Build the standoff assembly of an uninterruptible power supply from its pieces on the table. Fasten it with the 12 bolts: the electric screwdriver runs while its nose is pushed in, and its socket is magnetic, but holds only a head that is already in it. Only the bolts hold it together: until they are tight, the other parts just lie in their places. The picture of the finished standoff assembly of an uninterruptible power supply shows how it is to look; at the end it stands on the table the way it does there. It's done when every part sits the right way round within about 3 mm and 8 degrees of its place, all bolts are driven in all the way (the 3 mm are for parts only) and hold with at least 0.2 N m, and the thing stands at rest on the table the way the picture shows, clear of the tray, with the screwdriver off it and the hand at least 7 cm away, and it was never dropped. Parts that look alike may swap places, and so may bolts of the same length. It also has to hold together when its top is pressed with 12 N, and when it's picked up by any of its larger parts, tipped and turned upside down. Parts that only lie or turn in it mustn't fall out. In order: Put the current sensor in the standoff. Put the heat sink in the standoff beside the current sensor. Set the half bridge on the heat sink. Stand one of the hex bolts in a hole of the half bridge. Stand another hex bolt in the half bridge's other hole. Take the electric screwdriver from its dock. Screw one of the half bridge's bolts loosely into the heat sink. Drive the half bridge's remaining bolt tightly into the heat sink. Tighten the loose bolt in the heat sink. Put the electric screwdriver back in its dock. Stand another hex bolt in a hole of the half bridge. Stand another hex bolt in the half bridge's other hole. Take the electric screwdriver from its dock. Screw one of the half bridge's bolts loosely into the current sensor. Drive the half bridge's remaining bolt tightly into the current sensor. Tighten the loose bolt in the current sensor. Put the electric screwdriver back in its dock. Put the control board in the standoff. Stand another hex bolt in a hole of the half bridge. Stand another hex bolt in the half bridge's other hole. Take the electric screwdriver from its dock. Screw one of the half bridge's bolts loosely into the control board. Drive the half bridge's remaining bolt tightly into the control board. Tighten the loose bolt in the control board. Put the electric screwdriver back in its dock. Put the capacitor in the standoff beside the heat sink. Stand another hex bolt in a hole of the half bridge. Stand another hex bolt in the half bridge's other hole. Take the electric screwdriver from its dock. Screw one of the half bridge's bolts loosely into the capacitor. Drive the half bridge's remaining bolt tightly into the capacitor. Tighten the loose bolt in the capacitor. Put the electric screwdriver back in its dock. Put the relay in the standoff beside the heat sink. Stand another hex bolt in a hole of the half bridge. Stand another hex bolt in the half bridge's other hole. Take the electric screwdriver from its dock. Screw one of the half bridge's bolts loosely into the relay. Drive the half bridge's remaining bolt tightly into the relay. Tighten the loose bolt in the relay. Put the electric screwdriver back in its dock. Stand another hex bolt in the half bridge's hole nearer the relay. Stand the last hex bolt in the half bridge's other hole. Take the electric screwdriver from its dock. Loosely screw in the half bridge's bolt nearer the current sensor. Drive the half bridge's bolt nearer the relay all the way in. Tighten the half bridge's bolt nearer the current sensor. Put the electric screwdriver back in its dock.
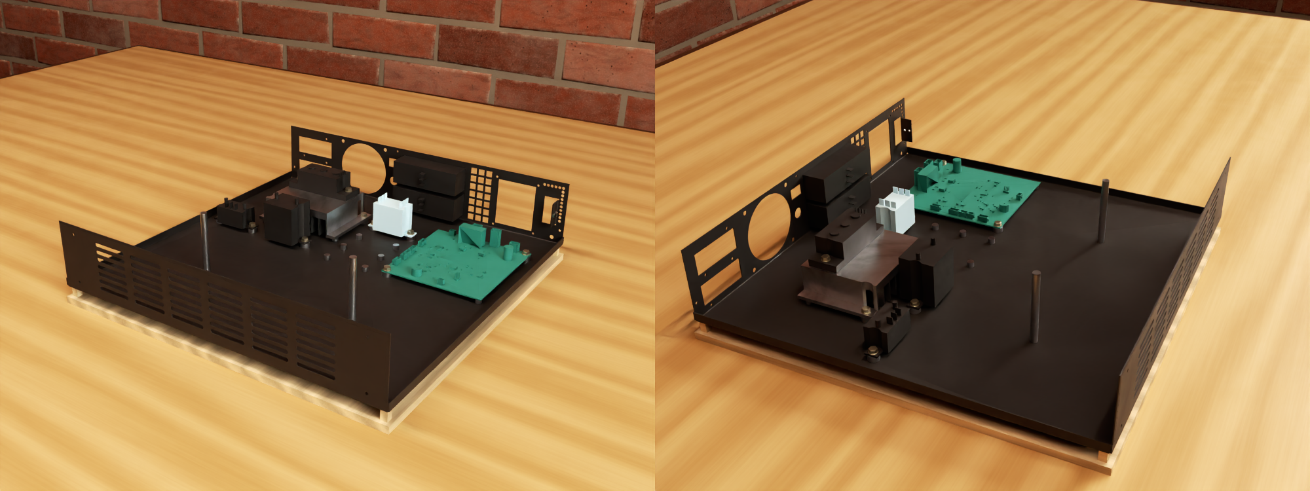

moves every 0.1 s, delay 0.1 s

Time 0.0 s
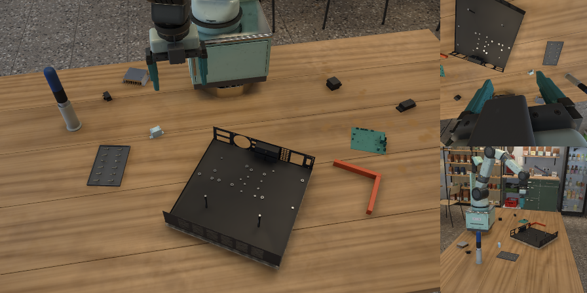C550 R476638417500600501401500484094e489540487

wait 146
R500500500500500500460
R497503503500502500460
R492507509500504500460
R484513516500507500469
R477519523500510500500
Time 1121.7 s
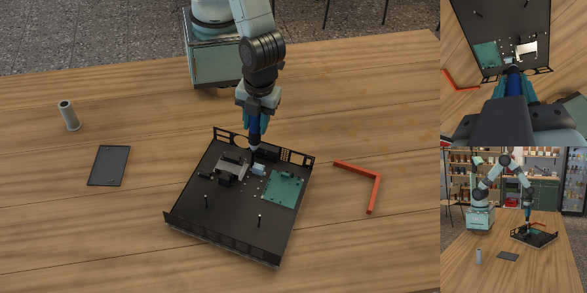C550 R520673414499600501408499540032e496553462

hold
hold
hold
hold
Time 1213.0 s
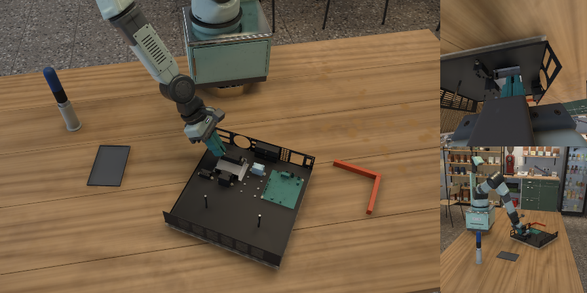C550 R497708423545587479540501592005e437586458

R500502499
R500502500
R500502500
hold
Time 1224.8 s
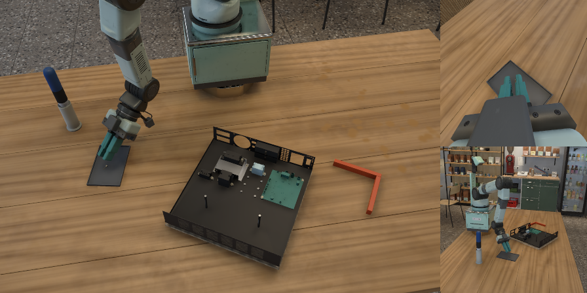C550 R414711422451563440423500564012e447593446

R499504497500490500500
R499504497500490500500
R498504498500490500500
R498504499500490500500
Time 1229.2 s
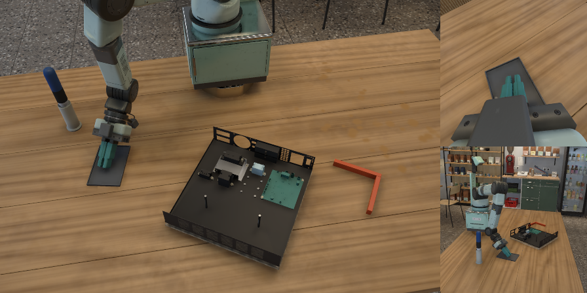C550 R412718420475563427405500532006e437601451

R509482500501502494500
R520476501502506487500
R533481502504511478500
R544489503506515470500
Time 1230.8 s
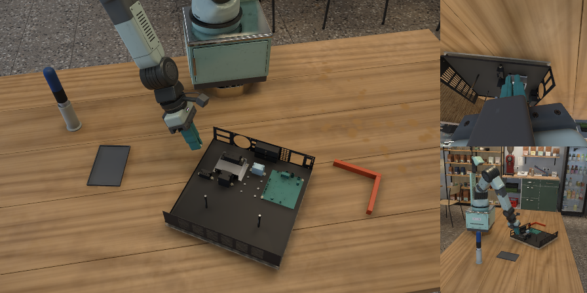C550 R484702424538589476525516596006e436576467

R530505500513512489500
R517511499506506495500
R508509499
hold
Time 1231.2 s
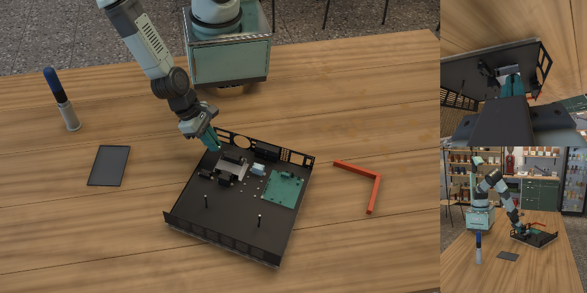C550 R495704424546587484540496592006e437582462

hold
R500500500
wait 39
R500501499
R502502499
R503503499
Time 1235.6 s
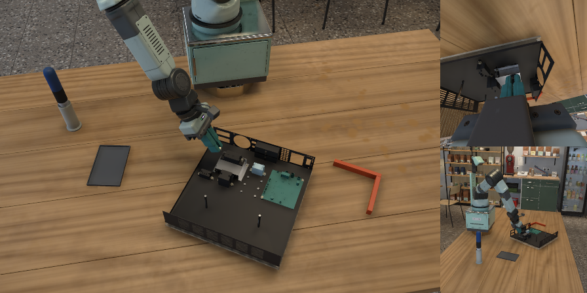C550 R495704424546587483540497592006e437583461

R503503499
R504503498
R504503498
R503503498
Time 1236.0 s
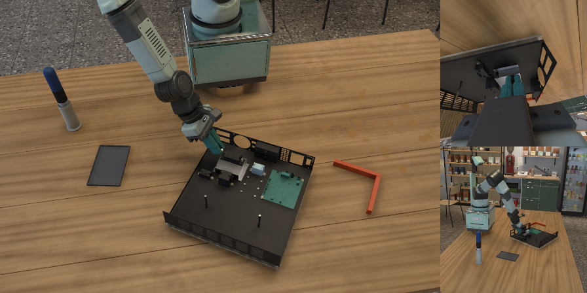C550 R496706424546587483540497592006e438584459

R502502499
R501502500
hold
R501501500
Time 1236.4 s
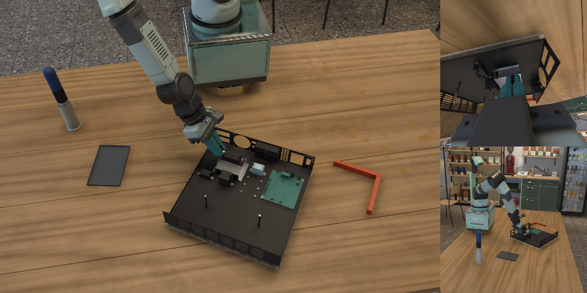C550 R497707423546587483540497592006e438585458

R500501500
hold
R500501500
hold
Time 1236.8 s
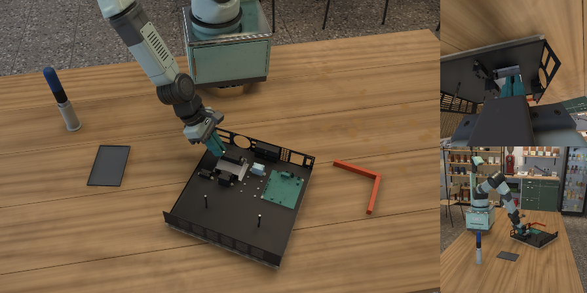C550 R497707423546587483540497592006e438585458

R501501500
hold
hold
hold
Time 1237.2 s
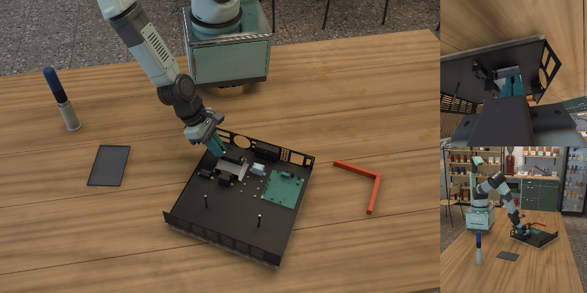C550 R498708423546587483540497592006e438586457

R499501500
hold
hold
R500501500
R500502500
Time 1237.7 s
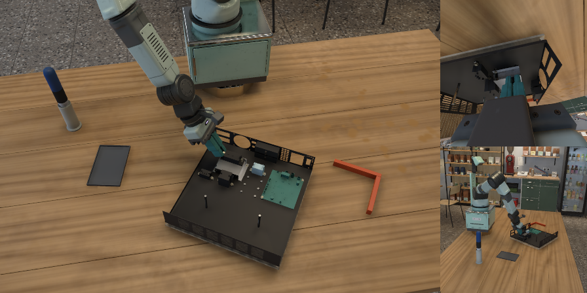C550 R498708423546587483540497592006e438586457

R500503500
hold
R500500501
hold
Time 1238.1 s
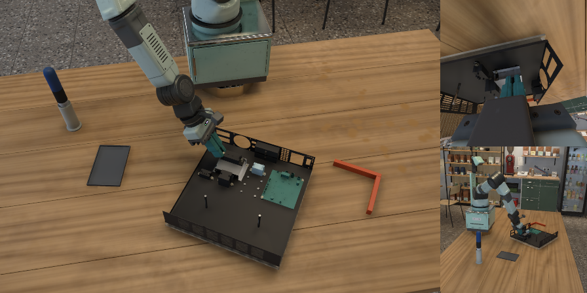C550 R497708423546587483540497592006e437586457

R501500500
hold
hold
hold
hold
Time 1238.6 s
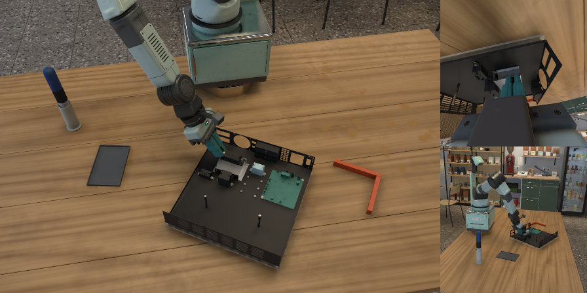C550 R498708423546587483540497592006e438586457

hold
hold
hold
hold
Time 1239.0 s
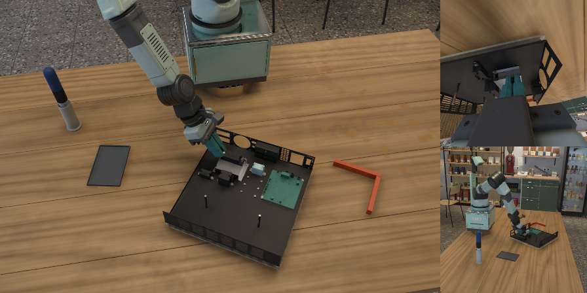C550 R498708423546587483540497592006e438586457

R500497500
R500492500
R493486500498498503500
R483481499494495507500
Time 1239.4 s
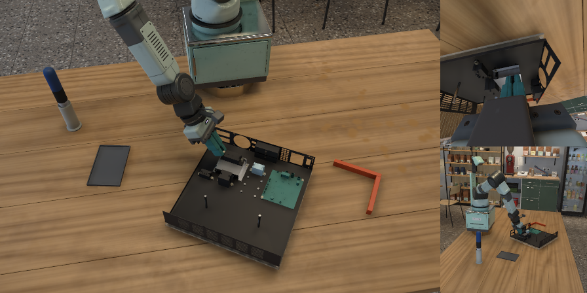C550 R498706423546587483540497592006e438584458

R469487499490490513500
R457499500487485520500
R449507500485483524500
R447509499486483526500
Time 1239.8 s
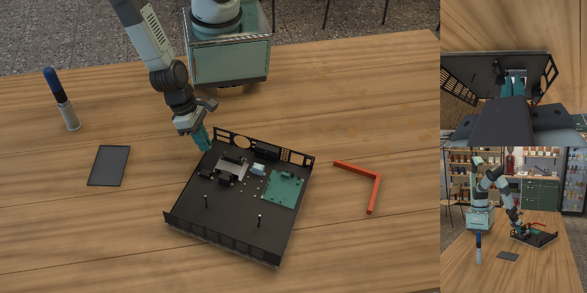C550 R485702423532592476525516596006e443574462

R447508499488483526500
R447506499489483527500
R448506499491483528500
R447506498492483529500
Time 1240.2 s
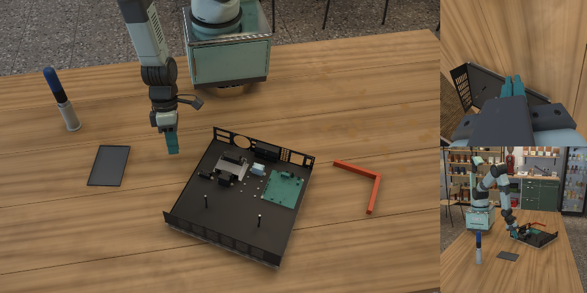C550 R462705422504593463489538592006e454570457

R447507499494483530500e525520471
R448507499495484530500
R448507499496485530500
R447506500498486531500
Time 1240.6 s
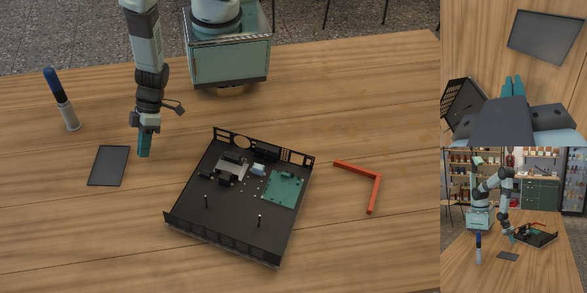C550 R439708422477584451450533580006e463578446

R451506501499488530500
R457507500500490527500e510544477
R469509500500493520500
R483512501500496511500
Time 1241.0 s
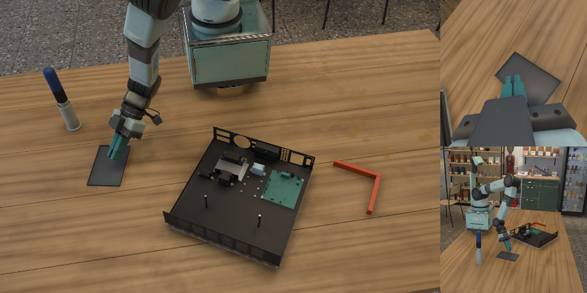C550 R418711422455568443427508568006e467595436

R492510501500499505500
hold
hold
hold
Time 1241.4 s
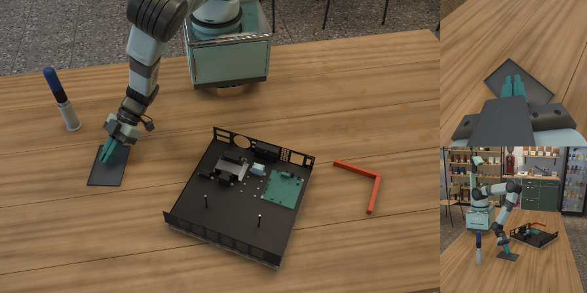C550 R413714422450563441424500565006e467603433

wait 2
R500501500
R500503500
R500504500
R500503500
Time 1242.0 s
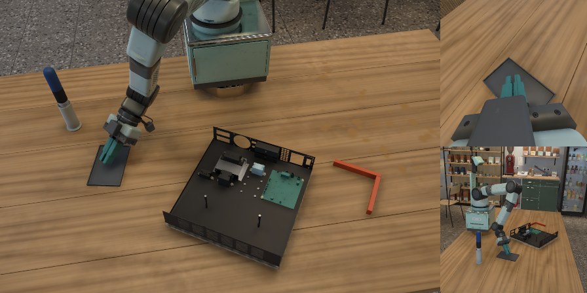C550 R413715422450563441424500565006e467603433

R500503500
R500503500
R500503500
R500503500
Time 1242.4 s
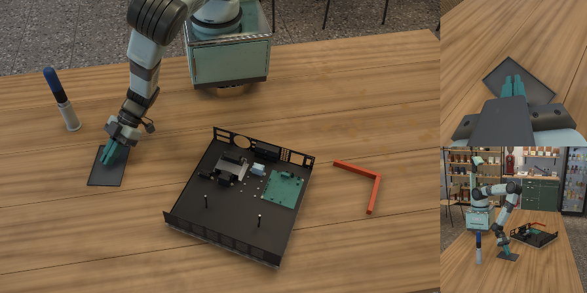C550 R413716422450563441424500565006e467605433

R500503500
R500503500
R500503500
R500503500
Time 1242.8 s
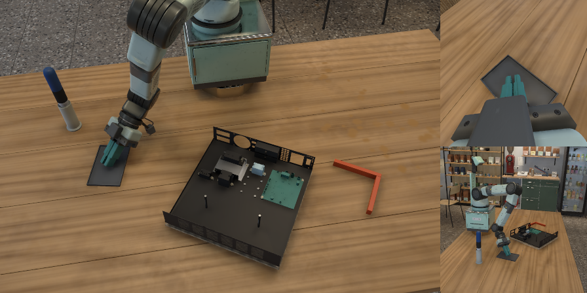C550 R413718422450563441424500565006e466606432

R500500500
hold
hold
hold
hold
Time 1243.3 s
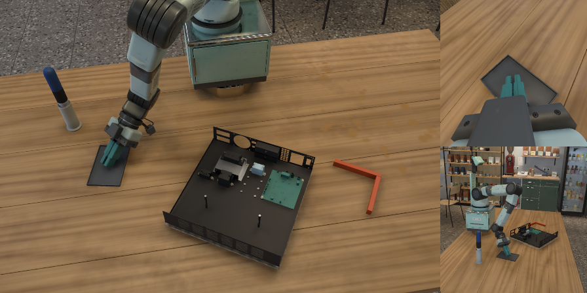C550 R413718422450563441424500565006e466606432

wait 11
R500499500500500500515
R500499500500500500505
hold
R500500500500500500497
hold
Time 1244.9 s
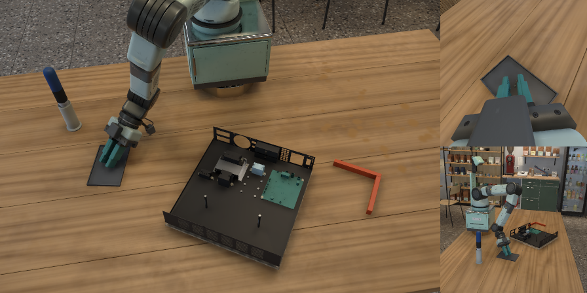C550 R413718422450563441424500565012e466606432

hold
R500500500500500500497
R500497500
R500493500
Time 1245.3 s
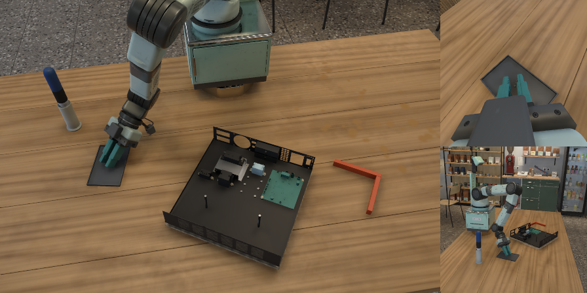C550 R413718422450563441424500565017e466606432

R500488500500500500497
R500485500
R500481501
R501482501
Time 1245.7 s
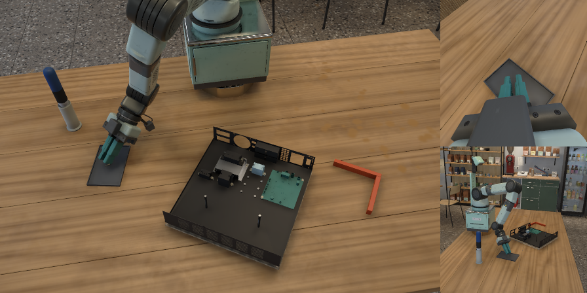C550 R413713422450563441424500565011e467601433

R501494501
R500505500
R500506500
R500502500
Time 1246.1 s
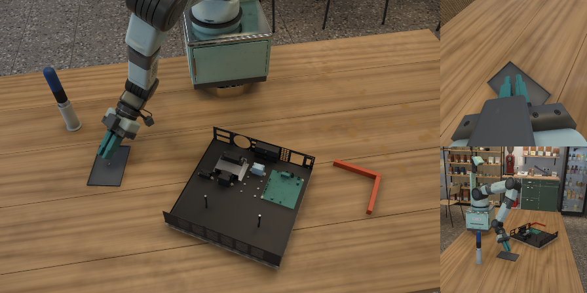C550 R414710422450563441424500565011e467598434

hold
hold
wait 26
R500502500500504500500
R499504500500509500500
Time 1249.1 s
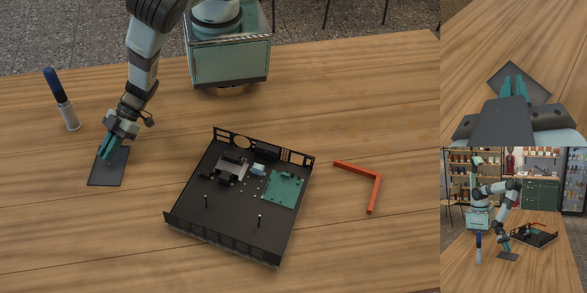C550 R414710422450563441424500565011e467598434

R500505500500510500500
R500504501500510500500
R499504501500510500500
R500505500500510500500
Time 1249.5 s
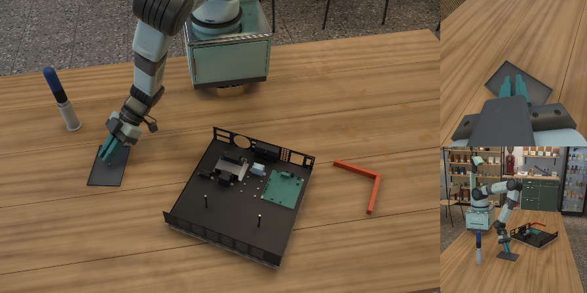C550 R413712423442563449434500575011e471599433

R500505500500511500500
R500504501500511500500
R500504501500510500500
R500504501500509500500
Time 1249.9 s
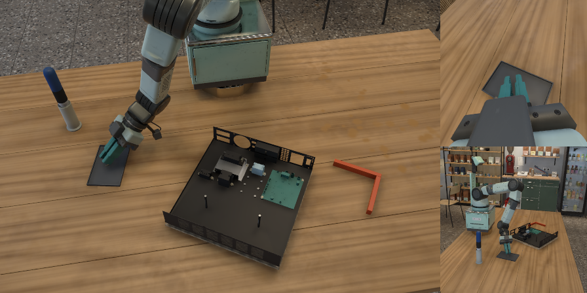C550 R413714423434563459447500585011e476601431

R500505500501506500500
R500505500
R499505500
R500506500
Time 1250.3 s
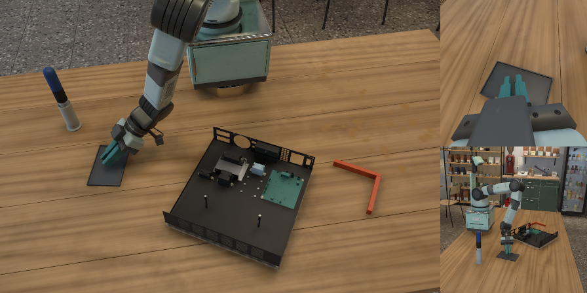C550 R413716423431563465455500589011e479602430

R500506500
R500505500
R500500500
hold
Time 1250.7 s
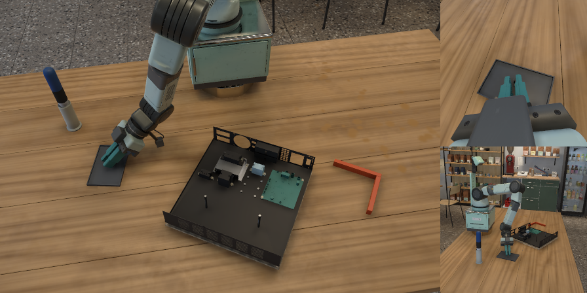C550 R413718423431563465455500589011e479604430

hold
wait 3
R500500500500500500497
hold
hold
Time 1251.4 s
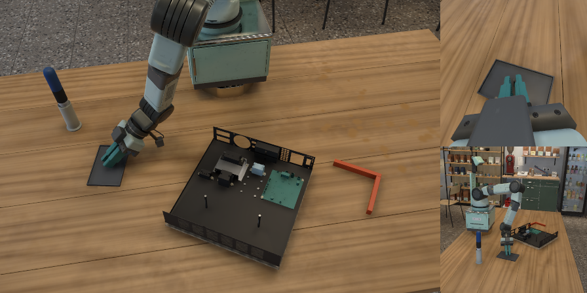C550 R413718423431563465455500589011e479604430

hold
R500500500500500500497
hold
hold
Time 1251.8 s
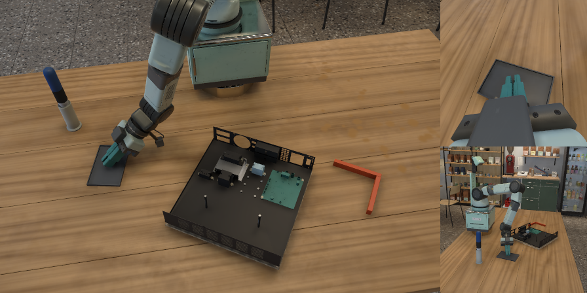C550 R413718423431563465455499589006e479604430

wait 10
R500496500
R501491500
R509483500499501495500
R520477500497504488500
R534481500496507480500
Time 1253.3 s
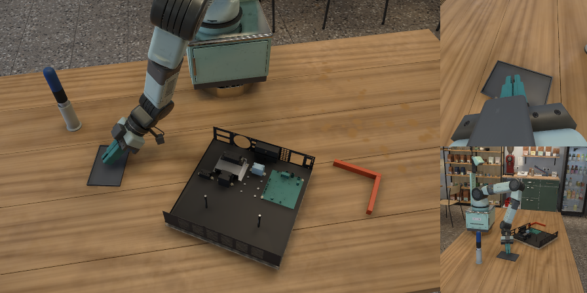C550 R415714423433565465455501589006e479598431

R547491501496509472500
R555495501496511468500
R557495501497512468500
R559494501499513468500
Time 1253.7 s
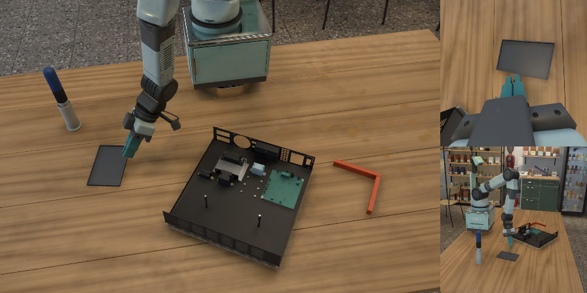C550 R434708423457584468472521594006e472578443

R559494502500513468500
R557493502502513468500
R559492501504514467500
R558492501506514468500
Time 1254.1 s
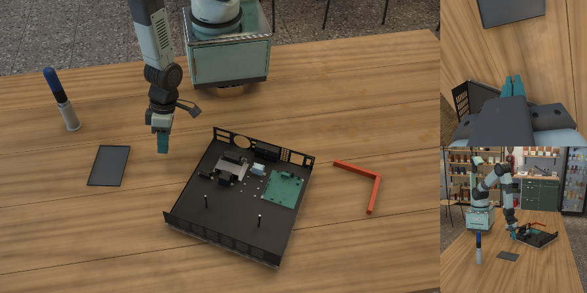C550 R460705424494596473504527596006e459569455

R559492501507515468500
R554493500507513471500
R549496499508511474500
R536502499506507482500
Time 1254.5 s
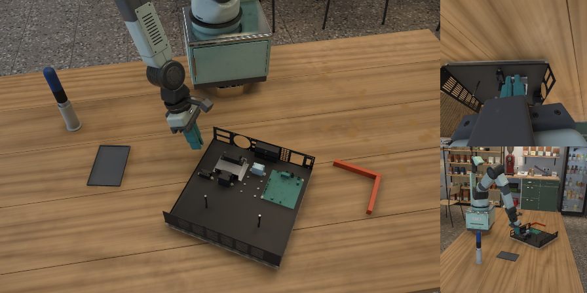C550 R484702425532592480532509594006e444573462

R521509498503504491500
R510510498
hold
R501501500500500499500
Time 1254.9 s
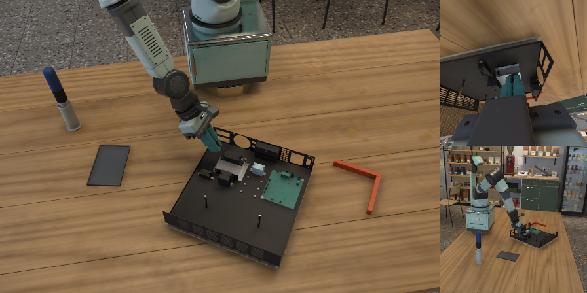C550 R495704424546587482540497592006e438581460

R500500500
hold
hold
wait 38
R501501499
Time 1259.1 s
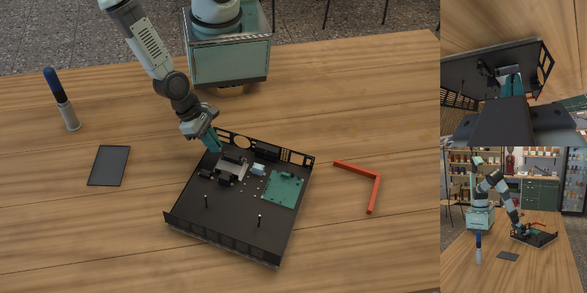C550 R495704424547587482540497592006e438582460

R503503498
R504503498
R503503499
R503503499
